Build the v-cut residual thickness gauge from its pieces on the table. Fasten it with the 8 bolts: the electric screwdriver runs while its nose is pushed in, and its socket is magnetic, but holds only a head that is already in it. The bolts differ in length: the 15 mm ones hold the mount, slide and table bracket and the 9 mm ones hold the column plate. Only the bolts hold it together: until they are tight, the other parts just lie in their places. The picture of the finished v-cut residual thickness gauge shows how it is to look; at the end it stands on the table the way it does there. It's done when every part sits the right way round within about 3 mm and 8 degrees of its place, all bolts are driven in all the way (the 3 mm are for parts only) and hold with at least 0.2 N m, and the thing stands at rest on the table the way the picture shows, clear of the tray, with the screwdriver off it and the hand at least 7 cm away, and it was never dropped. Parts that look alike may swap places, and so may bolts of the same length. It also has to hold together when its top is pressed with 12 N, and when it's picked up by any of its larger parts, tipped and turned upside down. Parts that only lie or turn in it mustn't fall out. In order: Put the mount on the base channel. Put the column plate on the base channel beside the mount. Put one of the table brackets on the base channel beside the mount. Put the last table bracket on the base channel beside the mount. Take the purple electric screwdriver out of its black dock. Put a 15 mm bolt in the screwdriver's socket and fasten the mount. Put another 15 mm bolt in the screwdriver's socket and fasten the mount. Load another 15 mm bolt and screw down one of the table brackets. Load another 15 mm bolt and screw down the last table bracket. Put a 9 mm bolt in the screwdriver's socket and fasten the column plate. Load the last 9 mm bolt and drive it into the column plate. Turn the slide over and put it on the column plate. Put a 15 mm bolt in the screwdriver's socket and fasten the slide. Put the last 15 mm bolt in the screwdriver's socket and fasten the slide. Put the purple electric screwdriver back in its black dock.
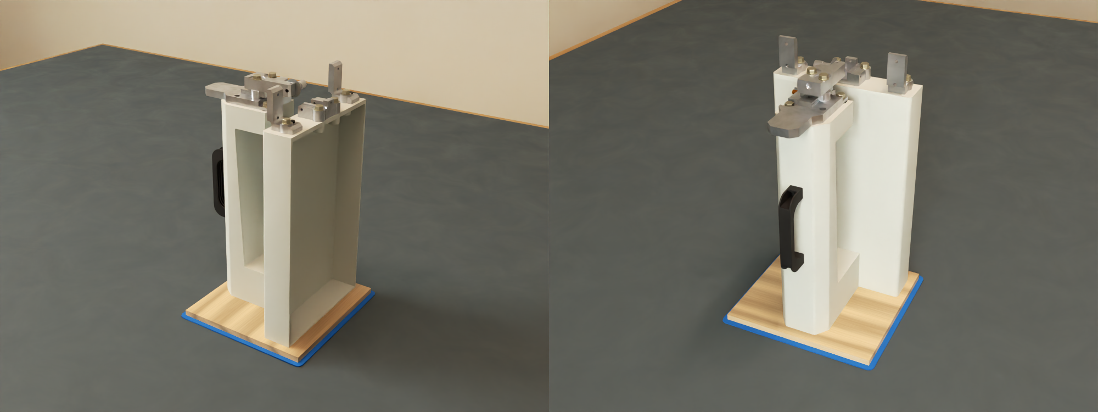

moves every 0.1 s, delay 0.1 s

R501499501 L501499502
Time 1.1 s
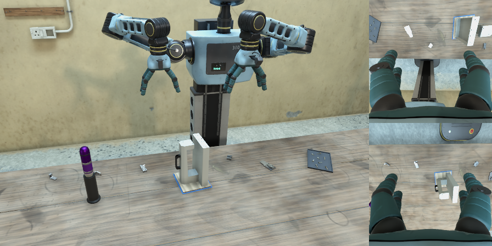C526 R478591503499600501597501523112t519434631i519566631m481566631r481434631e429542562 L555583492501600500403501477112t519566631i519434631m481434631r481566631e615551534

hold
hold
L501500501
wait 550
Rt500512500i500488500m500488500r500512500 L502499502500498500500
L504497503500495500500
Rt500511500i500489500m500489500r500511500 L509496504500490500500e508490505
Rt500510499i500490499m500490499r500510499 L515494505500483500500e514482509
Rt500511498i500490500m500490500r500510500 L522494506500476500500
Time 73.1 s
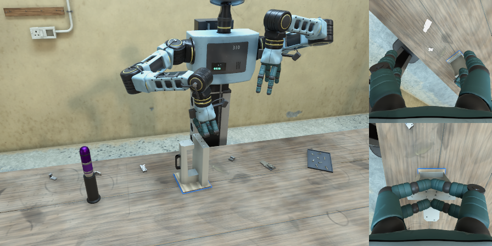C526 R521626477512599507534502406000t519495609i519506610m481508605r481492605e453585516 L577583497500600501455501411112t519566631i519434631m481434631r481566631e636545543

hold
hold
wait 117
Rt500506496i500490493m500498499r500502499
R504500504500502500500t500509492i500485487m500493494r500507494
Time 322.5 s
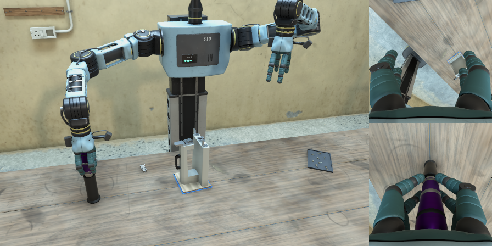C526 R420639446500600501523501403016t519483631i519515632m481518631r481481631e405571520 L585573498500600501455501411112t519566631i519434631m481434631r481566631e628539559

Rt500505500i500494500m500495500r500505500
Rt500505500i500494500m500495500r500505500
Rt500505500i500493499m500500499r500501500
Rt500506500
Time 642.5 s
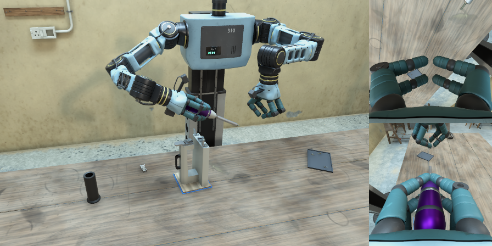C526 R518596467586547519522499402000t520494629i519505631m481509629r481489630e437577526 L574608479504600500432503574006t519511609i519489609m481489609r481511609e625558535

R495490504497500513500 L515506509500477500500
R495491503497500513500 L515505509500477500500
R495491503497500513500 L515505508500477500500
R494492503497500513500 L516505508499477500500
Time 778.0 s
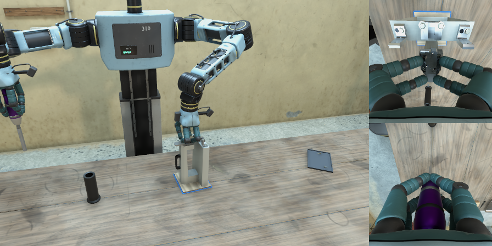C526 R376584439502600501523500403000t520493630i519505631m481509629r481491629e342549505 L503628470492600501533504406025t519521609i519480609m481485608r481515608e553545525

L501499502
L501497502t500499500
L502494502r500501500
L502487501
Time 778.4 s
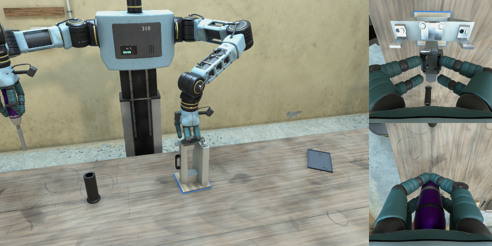C526 R376584439502600501523500403000t520493630i519505631m481509629r481491629e342549505 L503628470492600501533503406025t519520609i519480609m481480609r481520609e553545525

L502482501
L502482502
L502486502
hold
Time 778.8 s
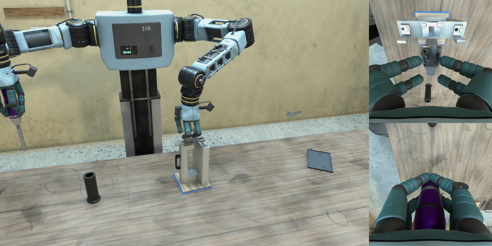C526 R376584439502600501523500403000t520493630i519505631m481509629r481491629e342549505 L503622470492600501533503406025t519520609i519480609m481480609r481520609e554543527

L501496502
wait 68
L501499501
hold
L501498501
L501496501
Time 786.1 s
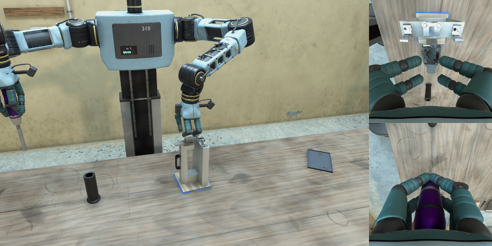C526 R376584439502600501523500403000t520493630i519505631m481509629r481491629e342549505 L503621470492600501533504406025t519520609i519480609m481480609r481520609e555542527

L501493502
L501492502
L500492502
L501492502
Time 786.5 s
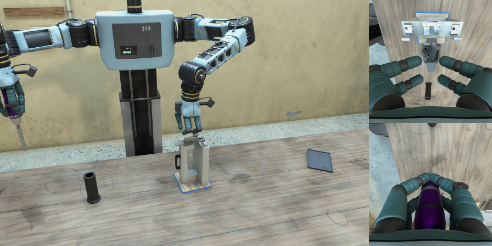C526 R376584439502600501523500403000t520493630i519505631m481509629r481491629e342549505 L503619470492600501533503406025t519520609i519480609m481480609r481520609e555542527

L501492502
L501493501e498494500
Re502501498 L501494501
hold
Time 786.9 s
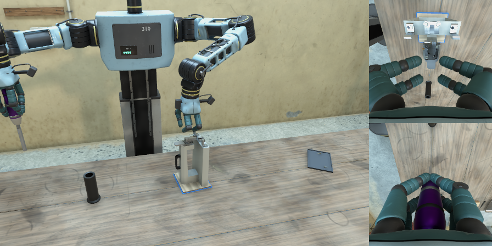C526 R376584439502600501523500403000t520493630i519505631m481509629r481491629e342550504 L503617470492600501533503406025t519520609i519480609m481480609r481520609e555540528

hold
hold
hold
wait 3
B500505500
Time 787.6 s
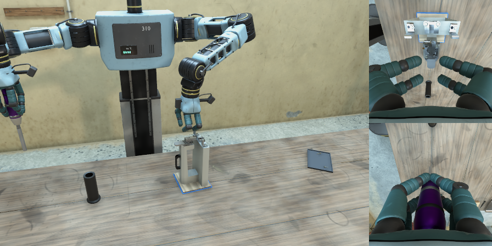C526 R376584439502600501523500403000t520493630i519505631m481509629r481491629e342550505 L503616470492600501533504406025t519520609i519480609m481480609r481520609e555539527

B500514500
B500526500
B500536500
B500545500
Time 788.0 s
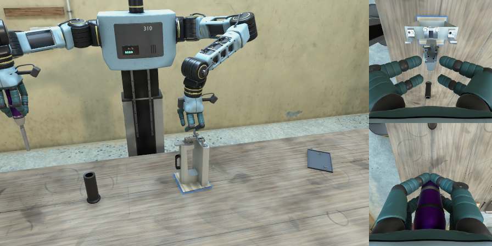C526 R380584440502600501523500403000t520493630i519505631m481509629r481491629e347550506 L507616471493600501533503406025t519520609i519480609m481480609r481520609e560539529

B500553500
B500560500
B500565500
B501569500
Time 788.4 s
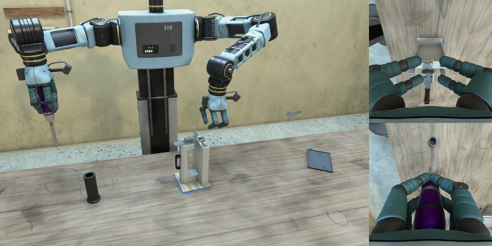C526 R405584446502600501523500403000t520493630i519505631m481509629r481491629e374550512 L532616477492600501533504406025t519520609i519480609m481480609r481520609e587539535

L501500501 B501571500
L501500501 B500571500
B500569501
B500566501
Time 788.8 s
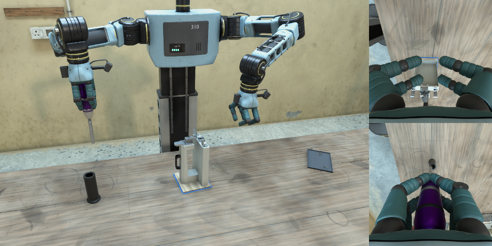C526 R434584452502600501523500403000t520493630i519505631m481509629r481491629e402550518 L561616483492600501533504406025t519520609i519480609m481480609r481520609e615539541

B500562500
B500555500
B500547500
B500538500
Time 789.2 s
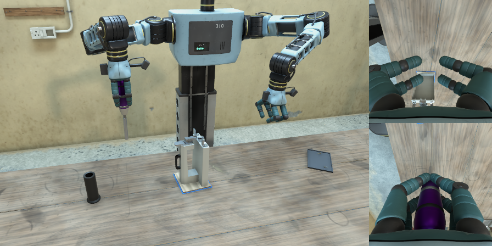C526 R456583457501600500523500403000t520493630i519505631m481509629r481491629e421550522 L583616488492600501533504406025t519520609i519480609m481480609r481520609e633539545

B500528500
B500517500
hold
hold
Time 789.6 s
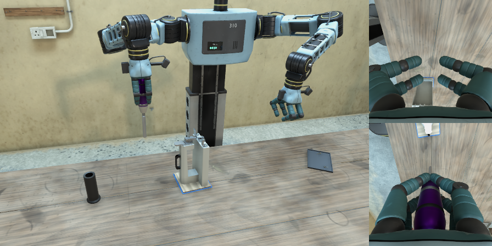C526 R469583460501600500523500403000t520493630i519505631m481509629r481491629e433550525 L596616491492600501533504406025t519520609i519480609m481480609r481520609e646539548

hold
hold
hold
hold
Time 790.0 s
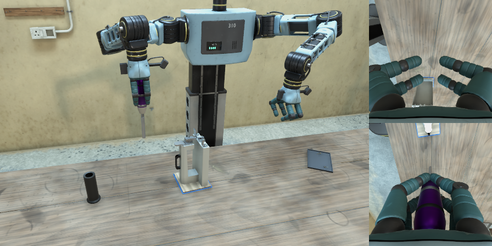C526 R467584460502600501523500403000t520493630i519505631m481509629r481491629e433550525 L594616491492600501533503406025t519520609i519480609m481480609r481520609e646539548

hold
hold
hold
hold
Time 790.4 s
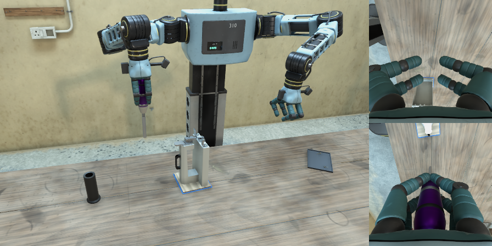C526 R468584460502600501523500403000t520493630i519505631m481509629r481491629e433550525 L595616491492600501533504406025t519520609i519480609m481480609r481520609e646539548

hold
hold
hold
hold
hold
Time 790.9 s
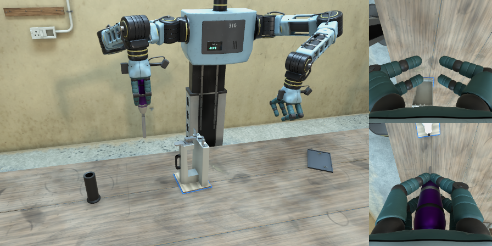C526 R468584460502600501523500403000t520493630i519505631m481509629r481491629e433550525 L594616491492600501533504406025t519520609i519480609m481480609r481520609e646539548

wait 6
L502500502
L506500504
L512501507
L522506512500500499500
L531512516500499499500t500495500i500505500m500505500r500495500
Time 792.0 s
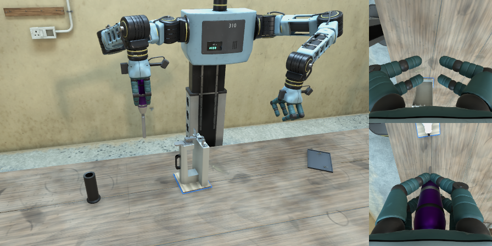C526 R468584460502600501523500403000t520493630i519505631m481509629r481491629e433550525 L596616491492600501533503406025t519520609i519480609m481480609r481520609e647539549

L539519520500499498500
L544525522500499498500t500495500i500505500m500505500r500495500e520508523
L547530522501499498500t500495500i500505500m500505500r500495500
L547533521501499498500t500495500i500505500m500505500r500495500
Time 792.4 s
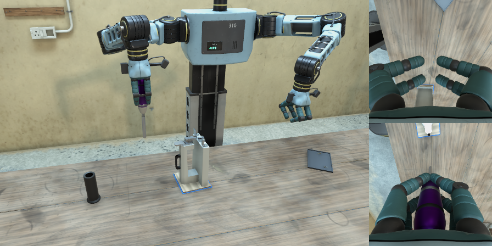C526 R468584460502600501523500403000t520493630i519505631m481509629r481491629e433549525 L610623498494600501534503406015t519515609i519484609m481485609r481515609e655542559

L546536521500499497500t500498499i500503499m500502499r500497499
L545538522500499497500t500496497i500507496m500506496r500493496
L543540521500499497500t500494496i500509494m500509494r500491494
L541542520500499497500t500495497i500507496m500507496r500493496
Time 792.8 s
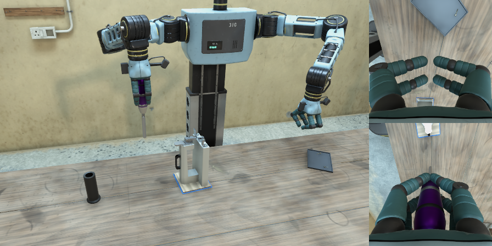C526 R468584460502600501523500403000t520493630i519505631m481509629r481491629e433549525 L624634504496600501535503406006t519511608i519489608m481489608r481511608e659545565

L538544519t500502502i500497503m500497503r500503503
L535547518500499497500
L530547516t500503503
L525545514500499498500
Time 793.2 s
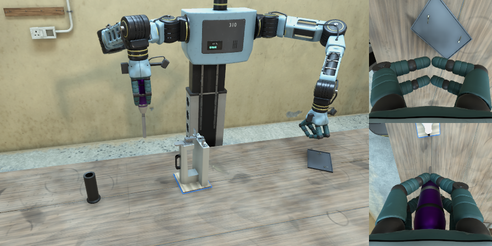C526 R468584460502600500523500403000t520493630i519505631m481509629r481491629e433549525 L637650511499600502536502407002t519510608i519491607m481491607r481509608e661551570

L519539511499499498500
L513532508499499498500
L508522505
L504514503e498511498
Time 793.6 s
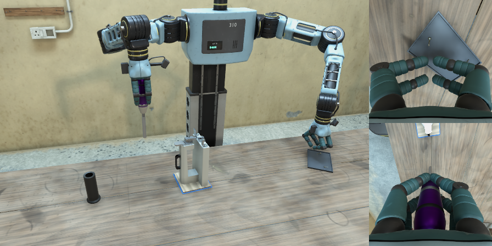C526 R468584460502600500523500403000t520493630i519505631m481509629r481491629e433549525 L645665515501600502538502407006t519511609i519489609m481489609r481511609e660559568

hold
hold
hold
hold
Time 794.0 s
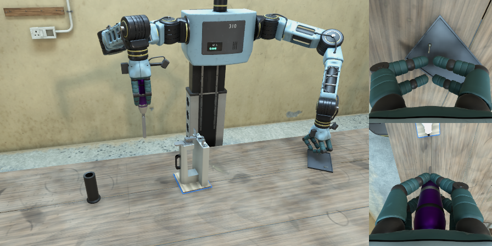C526 R468584460502600500523500403000t520493630i519505631m481509629r481491629e433550525 L646668515502600502538501407006t519511609i519489609m481489609r481511609e660560569

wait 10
L501502502500499500500
L501504502500498500500
L503509503500497500500
L504513504500496499500
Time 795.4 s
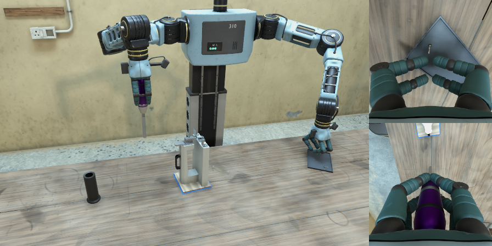C526 R468584460502600501523500403000t520493630i519505631m481509629r481491629e433550525 L646669515502600502538501408006t519511609i519489609m481489609r481511609e660561569

L504515504500496499500
L502514503
L501510502
L500508501
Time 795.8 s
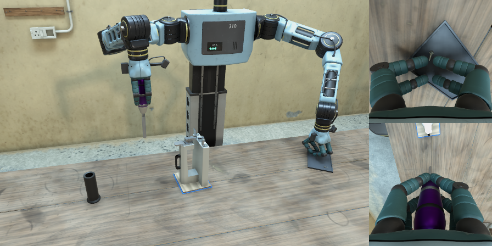C526 R468584460502600500523500403000t520493630i519505631m481509629r481491629e433550525 L647673516502600502542501409006t519511609i519489609m481489609r481511609e659563567

L501505501
L501505501
Lt500495500i500505500m500504501r500496501
L500505502
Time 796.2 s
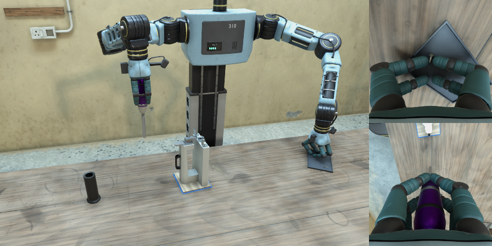C526 R467583460502600500523500403000t520493630i519505631m481509629r481491629e433550525 L647675516502600502543501410005t519511609i519489609m481489608r481510608e658564567

hold
Lt500497501i500504501m500503502r500497502
Lt500499499i500501499m500501500r500499500
Lt500499499i500502498m500502499r500498499
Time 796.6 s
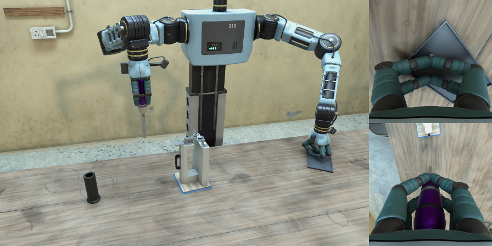C526 R468584460502600501523500403000t520493630i519505631m481509629r481491629e433550525 L647675516502600502543501410000t519506608i519494608m481493607r481506607e658564567

Lt500498499i500503498m500503499r500497499
L501504502
hold
L501503502
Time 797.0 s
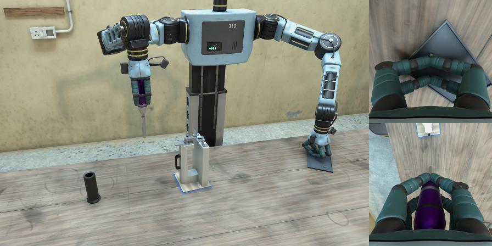C526 R468584460502600500523500403000t520493630i519505631m481509629r481491629e433550525 L647675516502600502543501410000t519505608i519494608m481494607r481506607e658564567

L501499502
L501494503
L501491503
L501489502t500498499i500504498m500504498r500496498
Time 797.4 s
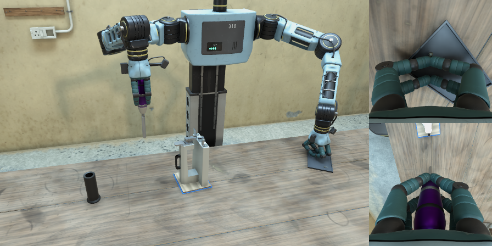C526 R468584460502600501523500403000t520493630i519505631m481509629r481491629e433550525 L647674516502600502542501409000t519505608i519495608m481494608r481506608e658564567

L500491501t500497498i500504497r500495497
Li500505497m500505497
Lt500496497i500506496m500506496r500494496
hold
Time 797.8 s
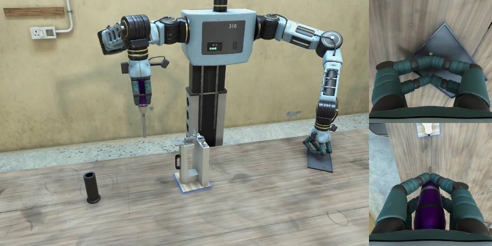C526 R468583460502600500523500403000t520493630i519505631m481509629r481491629e433550525 L647672516502600502542501409000t519505608i519495608m481494608r481506608e659562569

L500500501i500507495m500507495r500493495
Lt500495497
Lt500495496i500508494m500508494r500492494
hold
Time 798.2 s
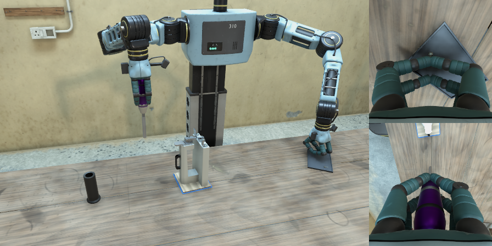C526 R468584460502600501523500403000t520493630i519505631m481509629r481491629e433550525 L647672516502600502542501409000t519504608i519495608m481494608r481505608e659562569

Lt500495496
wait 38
R501498502500500499500 L500498501500499500500
R503497501500500498500 L499496501500497500500
R505497501501500495500 L498492500499494500500
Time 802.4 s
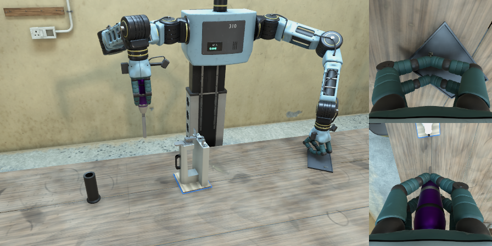C526 R468583460502600501523500403000t520493630i519505631m481509629r481491629e433550525 L647671516502600502543501410000t519504608i519495608m481494608r481505608e659562569

R510496502502500491500 L496486499499490500500
R514497502503500487500 L494480498499485501500
R520497503504500483500 L491475497500481501500
R523499503504500480500 L489473496500478501500
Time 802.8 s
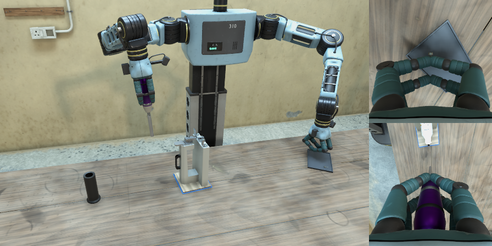C526 R473583460516599504523500403000t520493630i519505631m481509629r481491629e433551525 L646665515502600501557500418000t519504608i519495608m481494608r481505608e661560571

R525501503505500478500 L486472494500477500500e501488499
R525503503504500478500 L483472493499477500500
R525506503505500478500 L482473492499477500500
R525508503504500478500 L481475491499477500500
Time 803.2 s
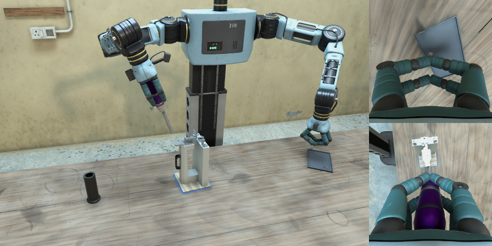C526 R482584461540591510523500403000t520493630i519505631m481509629r481491629e433553525 L640656512501600501577499437000t519504608i519495608m481494608r481505608e662556571

R525509503505500478500 L480476491500477501500
R524510502505500478500 L479477491500477501500
R523510502505500477500 L478478491500477501500
R523510502504500477500 L477479490500477500500
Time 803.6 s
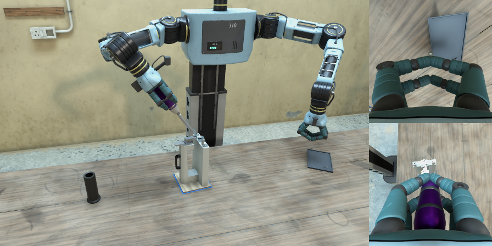C526 R490587462560579514523500403000t520493630i519505631m481508629r481491629e433556525 L634649509501600501590500457000t519504608i519495608m481494608r481505608e661554570

R523511502504501478500 L477479489500477500500e493493486
R524512503504501478500 L477480488499477501500
R524514503505500478500 L477480489499477501500
R524516503505500478500 L477481490499477501500
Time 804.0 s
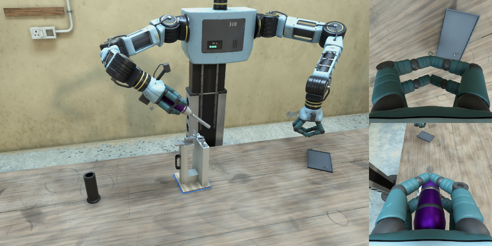C526 R500591462580557518523500403000t520493630i519505631m481508629r481491629e435562526 L626641504500600500599500487000t519504608i519495608m481494608r481505608e659552565

R524516503505500478500 L477481490500477500500
R522517503504500478500 L477482489500477500500
R521518502504500478500 L476482489500477501500e490494483
R520519502504500479500e518528495 L476482490499476501500
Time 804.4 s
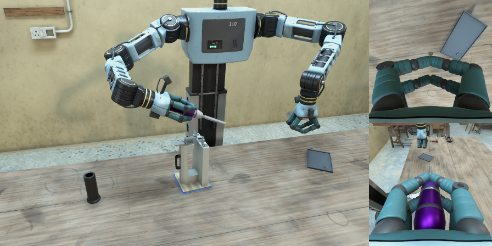C526 R507596463591536521523500403000t520493630i519505631m481508629r481491629e438568525 L619635501500600500599500511000t519504608i519495608m481494608r481505608e657551561

R519520502505500479500 L475481490499476501500
R518520503505500479500e527529496 L475481490500477500500
R517522504504500481500 L474482490500477501500
R516519504503501484500e530530499 L475483489500477501500
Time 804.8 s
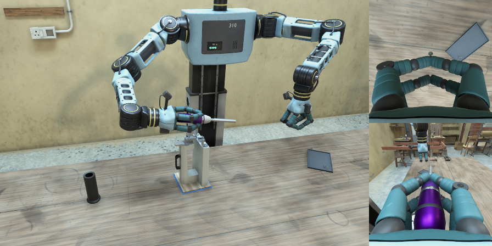C526 R514602463597511523523500403000t520493630i519505631m481508629r481491629e444578524 L610629497500600499592501539000t519504608i519495608m481494608r481505608e653548556

R515514504502501488500 L475482489500477501500
R513509505502500492500 L475482489500477501500
R509504504e512510499 L475483489499477500500
R506500503 L475483489499477501500
